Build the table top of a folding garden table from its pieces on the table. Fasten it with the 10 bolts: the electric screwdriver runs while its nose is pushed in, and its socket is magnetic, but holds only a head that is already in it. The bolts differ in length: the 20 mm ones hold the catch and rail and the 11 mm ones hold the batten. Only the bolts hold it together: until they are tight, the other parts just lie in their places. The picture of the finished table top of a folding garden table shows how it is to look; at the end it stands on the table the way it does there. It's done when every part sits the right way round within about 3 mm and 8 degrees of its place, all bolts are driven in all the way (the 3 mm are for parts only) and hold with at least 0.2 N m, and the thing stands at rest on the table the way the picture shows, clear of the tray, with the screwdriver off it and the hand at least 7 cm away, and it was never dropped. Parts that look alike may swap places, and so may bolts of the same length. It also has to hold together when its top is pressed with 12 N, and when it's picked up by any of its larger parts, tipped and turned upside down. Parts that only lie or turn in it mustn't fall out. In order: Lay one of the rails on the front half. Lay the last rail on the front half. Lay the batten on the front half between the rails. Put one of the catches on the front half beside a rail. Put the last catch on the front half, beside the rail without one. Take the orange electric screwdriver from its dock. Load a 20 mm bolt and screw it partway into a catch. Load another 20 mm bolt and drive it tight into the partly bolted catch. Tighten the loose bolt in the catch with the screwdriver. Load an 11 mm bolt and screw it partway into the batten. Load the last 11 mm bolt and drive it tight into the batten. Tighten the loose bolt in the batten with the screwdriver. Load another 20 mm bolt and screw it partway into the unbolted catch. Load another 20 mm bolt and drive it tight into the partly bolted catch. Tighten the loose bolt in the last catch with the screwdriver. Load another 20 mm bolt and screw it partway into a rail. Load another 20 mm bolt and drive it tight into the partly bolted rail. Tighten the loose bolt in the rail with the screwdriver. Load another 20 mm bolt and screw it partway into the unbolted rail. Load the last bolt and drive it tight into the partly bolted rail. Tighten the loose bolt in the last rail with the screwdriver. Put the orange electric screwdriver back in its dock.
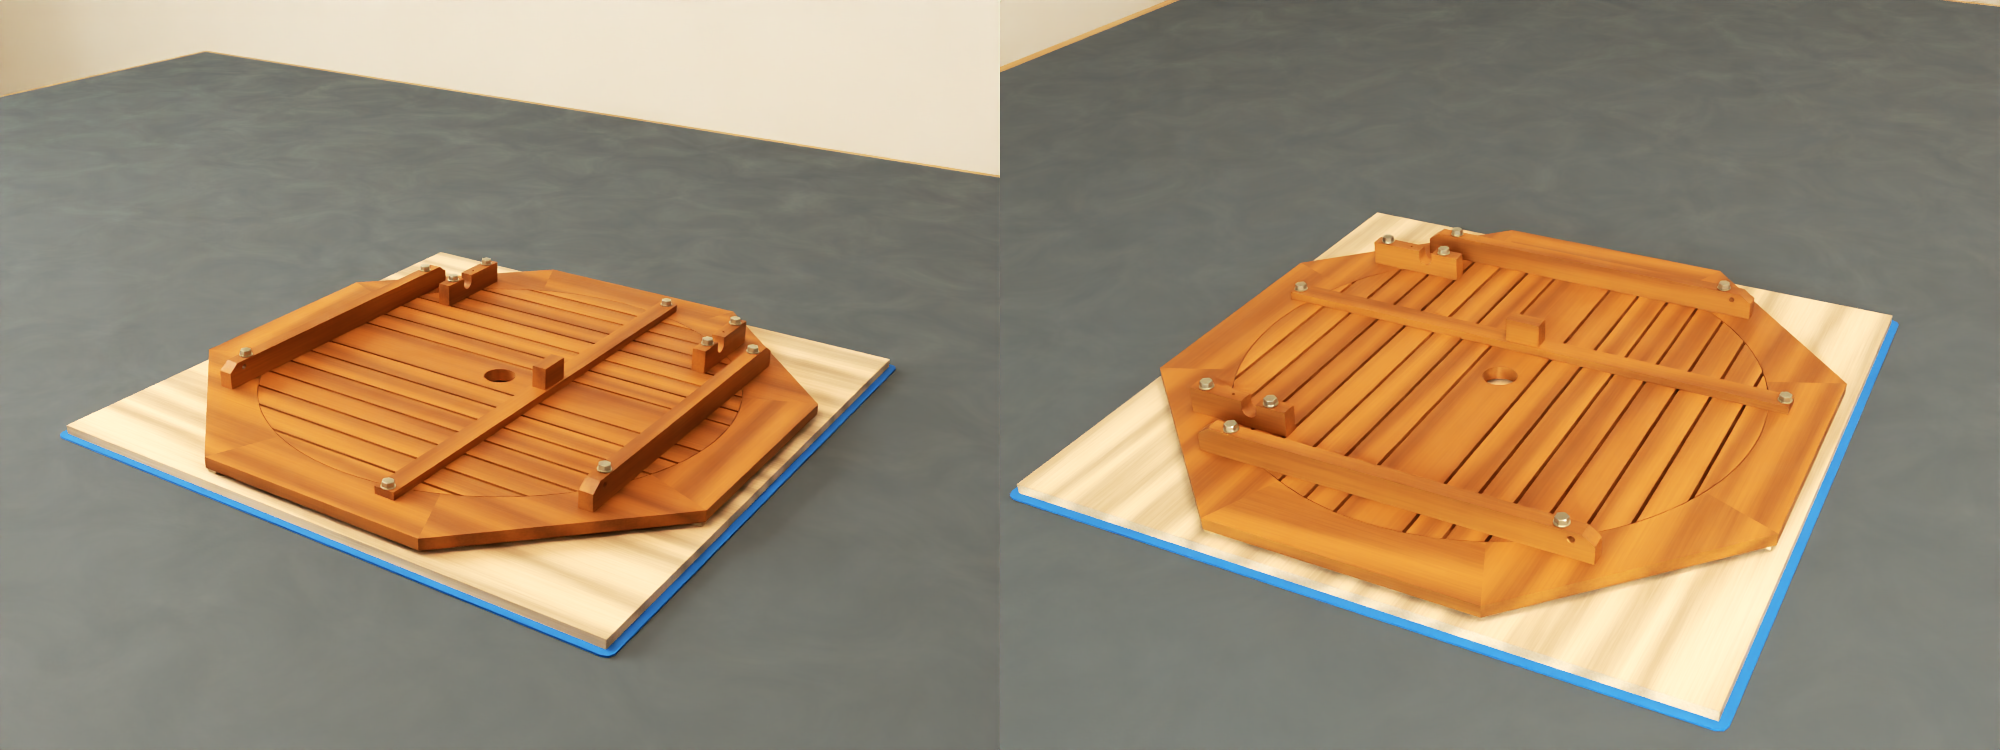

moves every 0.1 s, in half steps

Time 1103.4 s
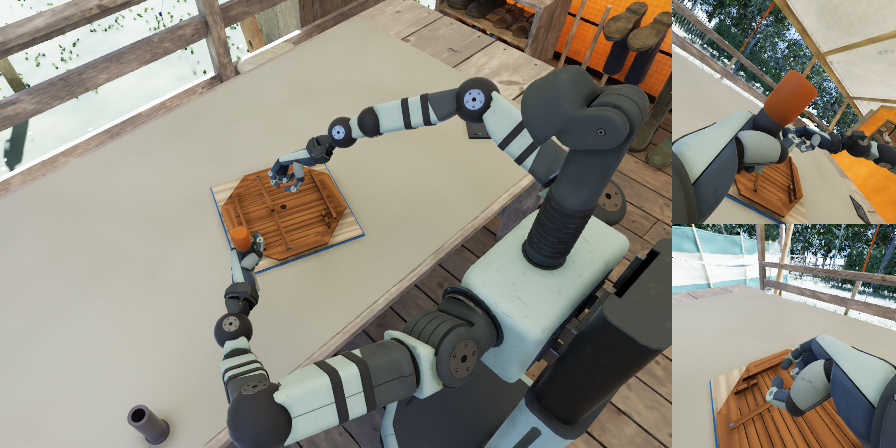C551 R455713447465572440415502552005t514526591i515553592m505536562r492534555e562656452 L452700402568495573573500432000t529447587i517469558m505470558r492472552e465665303

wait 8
Lm500491489
Lr499490493
Li501492488
hold
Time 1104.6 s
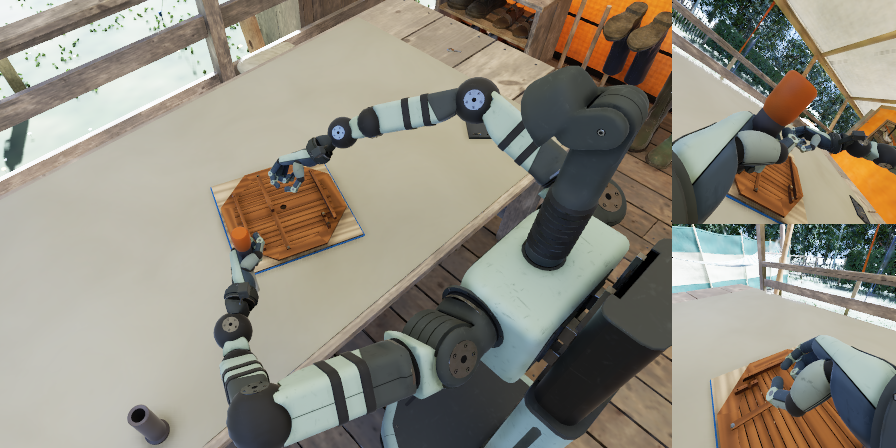C551 R455713447465572440415502552005t514526591i515553592m505536562r492534555e562656452 L452700402568495573573500432000t529447587i517469558m505470558r492472552e465665303

hold
hold
hold
Lm500490491
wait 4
Lm500490491r499490492
hold
hold
hold
Lm500490492
hold
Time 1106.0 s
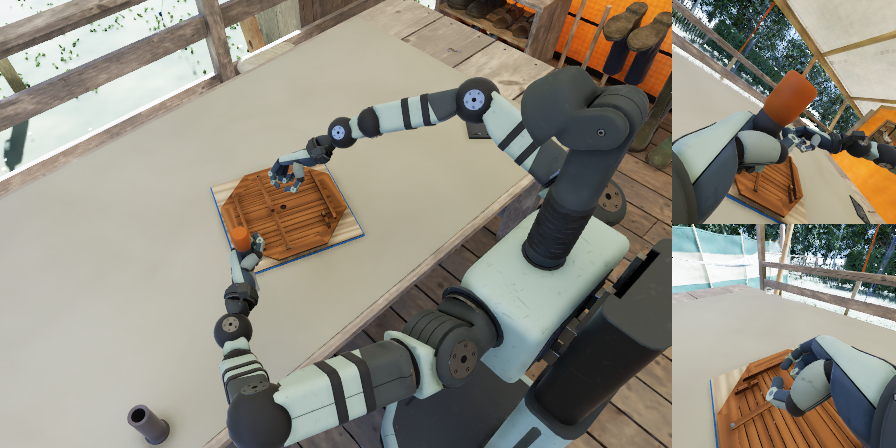C551 R455713447465572440415502552005t514526591i515553592m505536562r492534555e562656452 L452700402568495573573500432000t529447587i516469559m504470557r492472553e465665303

Lr500491491
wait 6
Lm500490492
Rt500501500i500499500
R510500503
R519500510502502498500
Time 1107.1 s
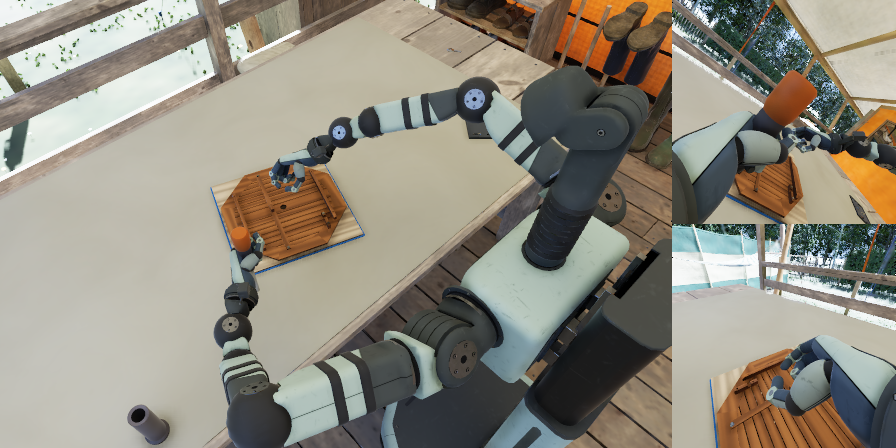C551 R456713448465572440415502552004t515527591i515552592m505536562r492534555e562656452 L452700402568495573573500432000t529447587i516469559m504470557r492472552e465665303

R536502521502506496500 Li502493488
R550504531505510495500 Lr499490492
R565506543505512491500
R574508550505512489500
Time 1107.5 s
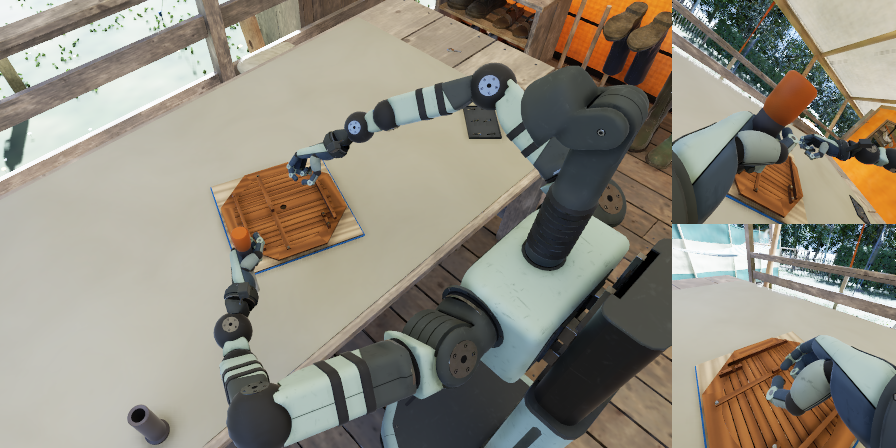C551 R467715455465576445419505559004t515527591i515552592m505536562r492534555e569650455 L452700402568495573573500432000t529447587i517469558m504470558r492472552e465665303

R580512553507514489500
R582514553507514489500
R582512555507514489500 Lm500491490
R580512555507514489500
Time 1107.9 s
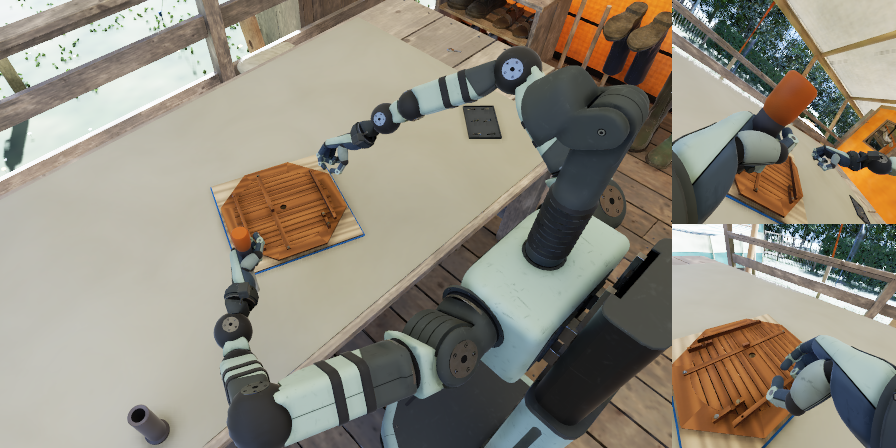C551 R482718466465581452425507566004t515527591i515552592m505536562r492534555e580643458 L452700402568495573573500432000t529447587i517469558m504470558r492472552e465665303

R580512555507514489500
R582512553507514489500
R584510553507514489500
R584510553507514489500
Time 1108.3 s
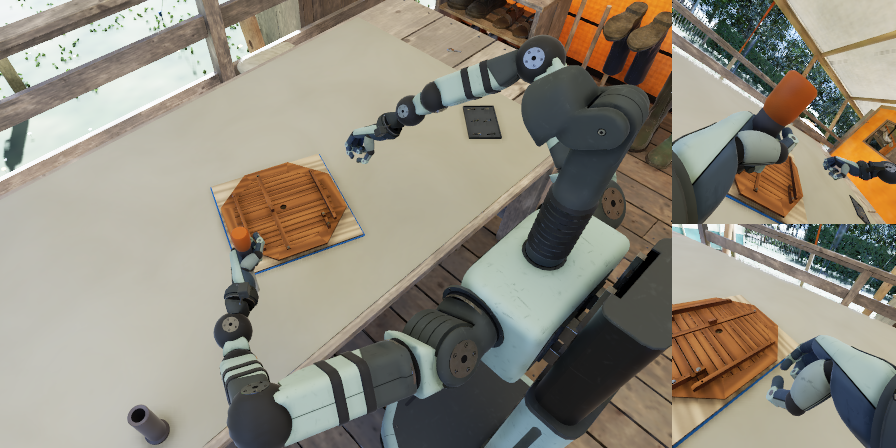C551 R502721479468586461435509575004t515527591i515552592m505536562r492534555e590639460 L452700402568495573573500432000t529447587i517469558m504470558r492472552e465665303

R582510553507514489500 Li501492488m501491490
R582510555507514489500
R580510555507514489500
R580512555507514489500
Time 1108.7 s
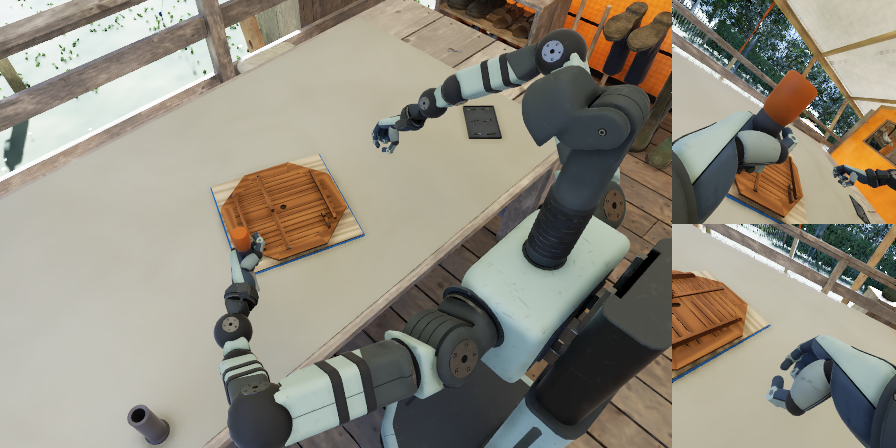C551 R517723490471590469443510581004t515527591i515552592m505536562r492534555e599636460 L452700402568495573573500432000t529447587i517469558m505470558r492472552e465665303

R580514555507514489500
R580514553507514489500 Lm500491489
R580510553507514489500
R580508553507514489500e530502504
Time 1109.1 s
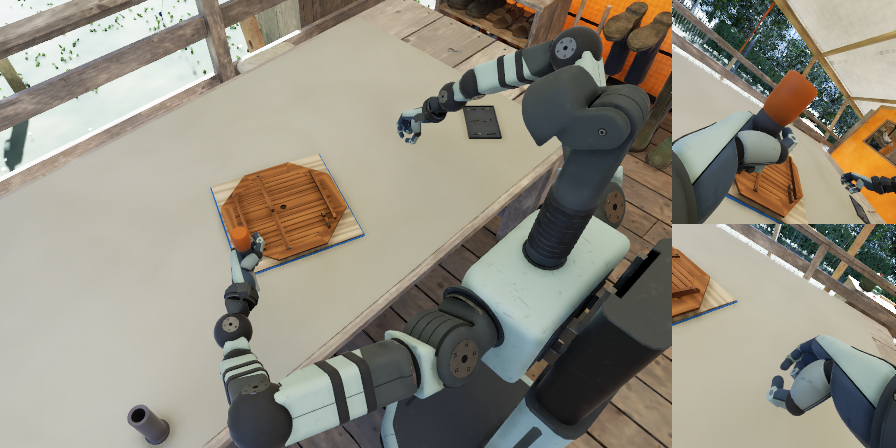C551 R534726502476594477452509587004t515527591i515552592m505536562r492534555e606635461 L452700402568495573573500432000t529447587i517469558m505470558r492472552e465665303

R580510553507514489500
R580514553507514489500
R580514553507516489500
R582512553507516489500
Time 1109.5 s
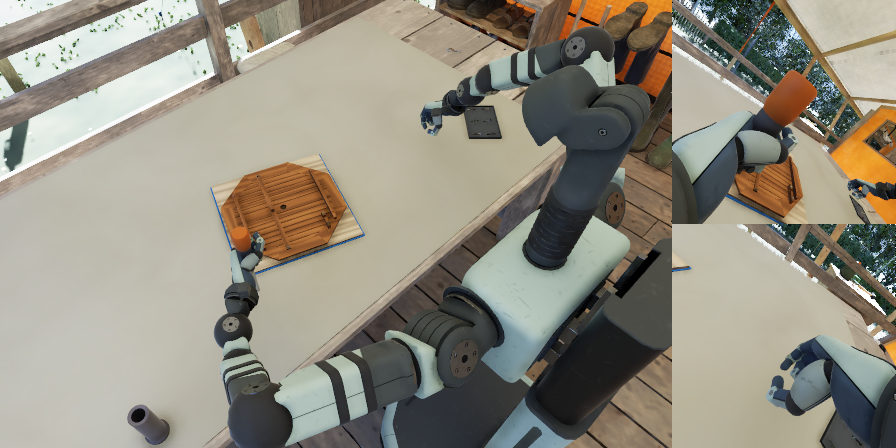C551 R551729514481597484463508593004t515527591i515552592m505536562r492534555e612636462 L452700402568495573573500432000t529447587i517469558m505470558r492472552e465665303

R582512553507514489500
R580514553507514489500 Lm499491489
R580514555507514489500
R580514555507514489500
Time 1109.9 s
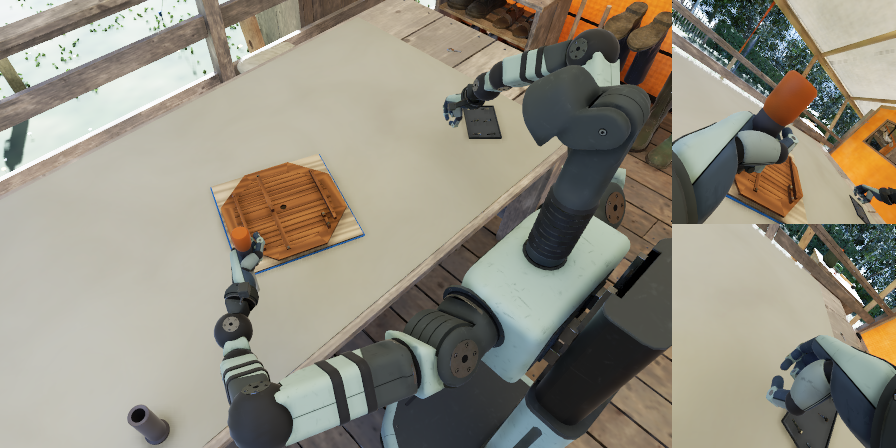C551 R571733527489599492475505597004t515527591i515552592m505536562r492534555e615638463 L452700402568495573573500432000t529447587i517469558m504470558r492472552e465665303

R580512555507514489500 Lr499490492
R580510553507514489500
R578510552507514489500
R574514552507514489500 Lm501491490
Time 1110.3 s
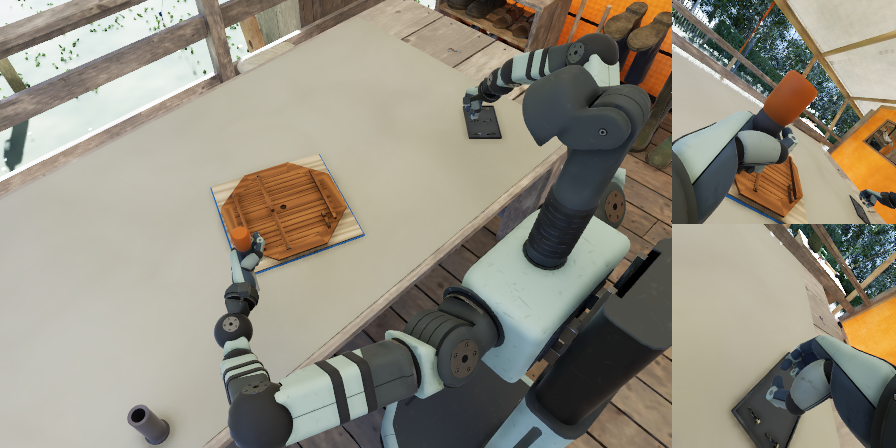C551 R586735538496600497485502599004t515527591i515552592m505536562r492534555e617642465 L452700402568495573573500432000t529447587i517469558m504470558r492472552e465665303

R556524537505510493500
R533536522504506497500
R517534510502504498500
R508526503
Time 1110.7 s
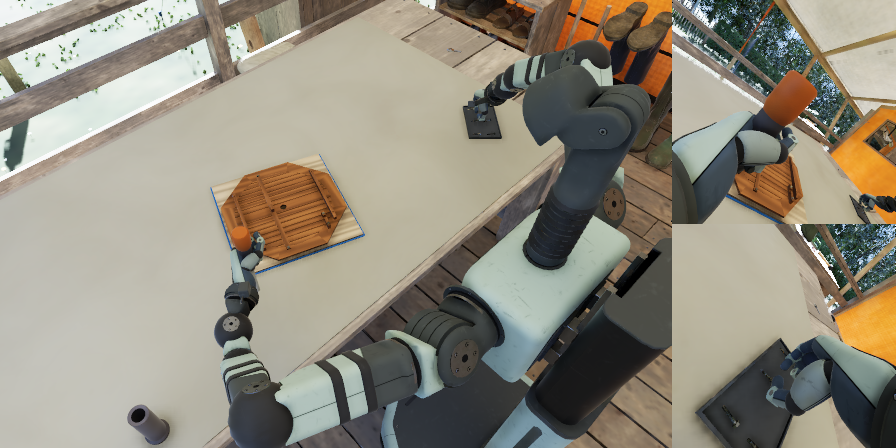C551 R594742544500600500490500600004t515527591i515552592m505536562r492534555e617648469 L452700402568496573573500432000t529447587i517469558m505470558r492472552e465665303

R502514498
hold
hold
hold
hold
hold
hold
hold
hold
hold
hold
hold
Lm500491489
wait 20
Lm499491490r499490493
hold
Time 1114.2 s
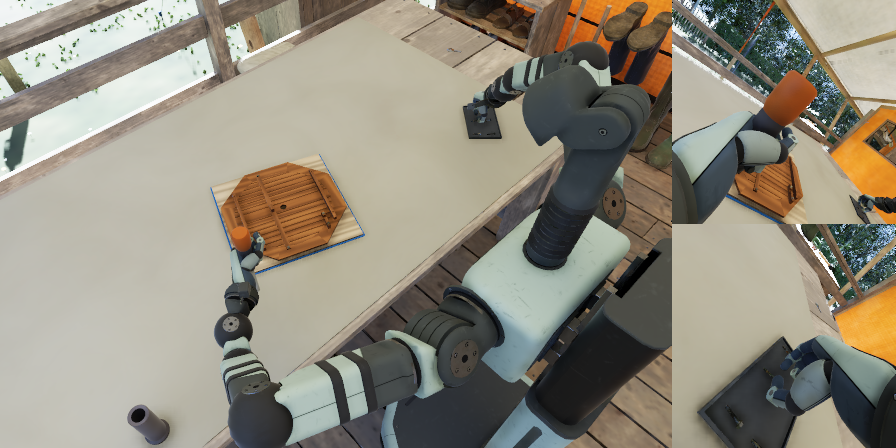C551 R594744544500600500490500600004t515527591i515552592m505536562r492534555e617649469 L452700402568495573573500432000t529447587i517469558m504470558r492472552e465665303

hold
R502500498 Lm500491490
R498504498
R496510499
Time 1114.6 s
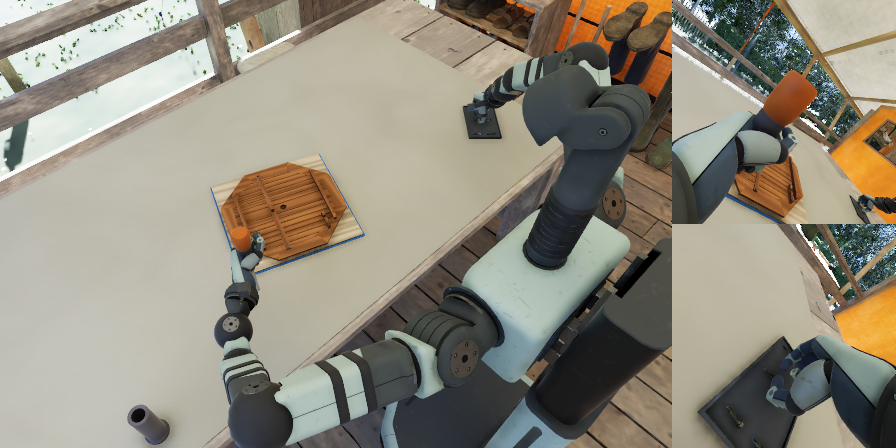C551 R594744544500600500490500600004t515527591i515552592m505536562r492534555e617649469 L452700402568495573573500432000t529447587i517469558m504470558r492472553e465665303

R494512499
R494510499 Lm501491490
R498508500 Lr500490492
R500506500
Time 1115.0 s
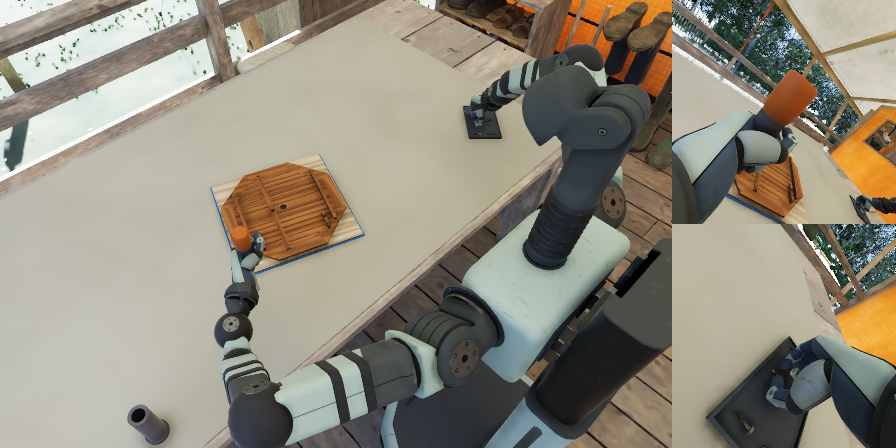C551 R593747544500600500490500600004t515527591i515552592m505536562r492534555e615651470 L452700402568495573573500432000t529447587i517469558m504470558r492472553e465665303

hold
Lm500491489
hold
hold
hold
Lr499490492
R502498498
hold
hold
hold
R502500498
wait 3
R502500498
Rt500502500i500497500
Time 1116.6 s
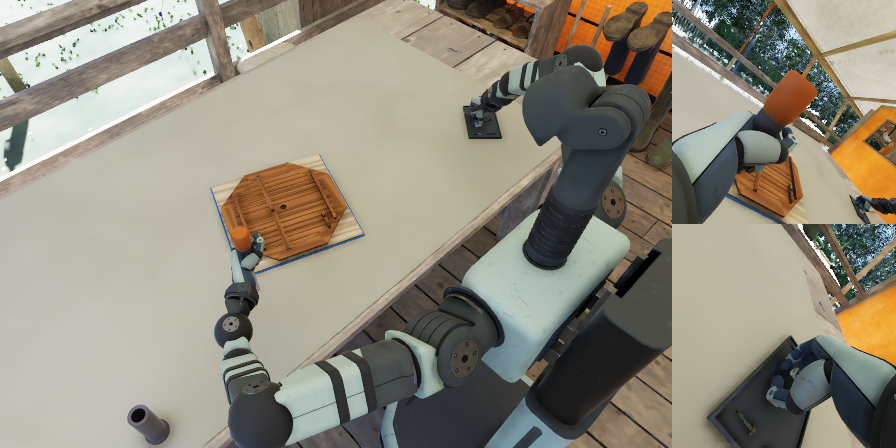C551 R593748544500600500490500600004t515527591i515552592m505536562r492534555e615651471 L452700402568495573573500432000t529447587i517469558m505470558r492472552e465665303

Rt500504500i501495500
R500500500i501495500
Rt500504500i501495500
Ri500495499
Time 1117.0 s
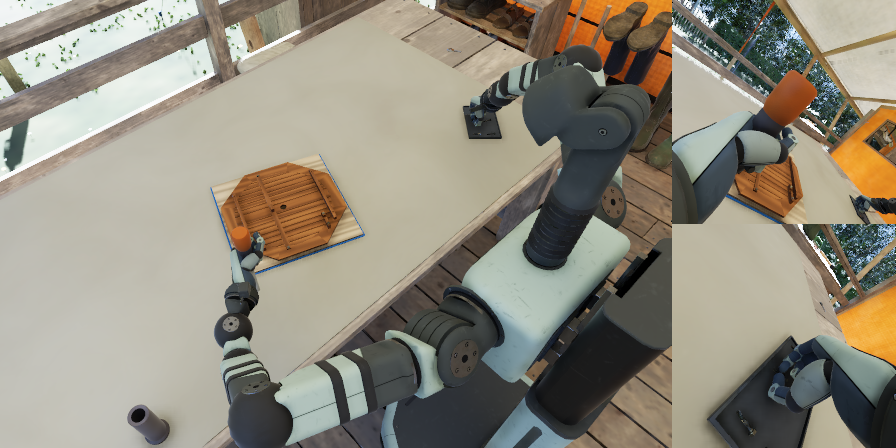C551 R593748544500600500490500600000t515532591i516546592m505536562r492534555e615652471 L452700402568495573573500432000t529447587i517469558m505470558r492472552e465665303

Rt500504499i500496499
R502500498t500504499
Rt500500499i500499500
Rt500501498i500497498 Lr498491492
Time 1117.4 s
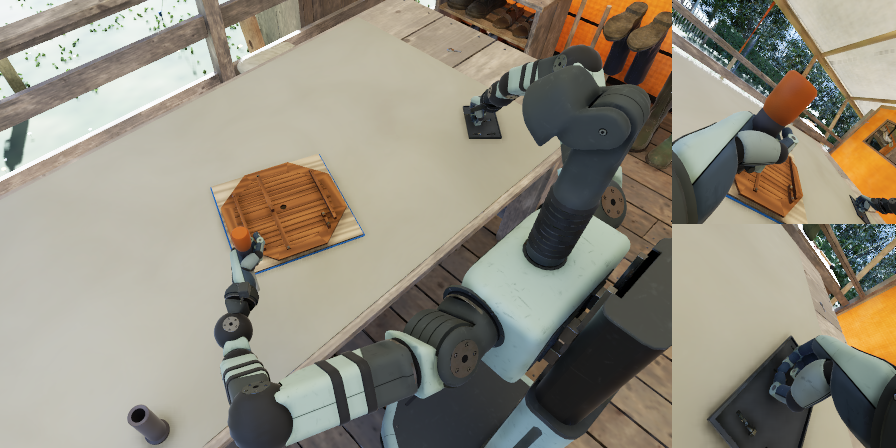C551 R593748544500600500490500600000t514533591i516544592m505536562r492534555e615652471 L452700402568495573573500432000t529447587i517469558m505470558r492472552e465665303

R502502498t501503498i501496498m500500497r500500497
hold
hold
Rm500500497r500500498 Lr500490492
Rr500500498
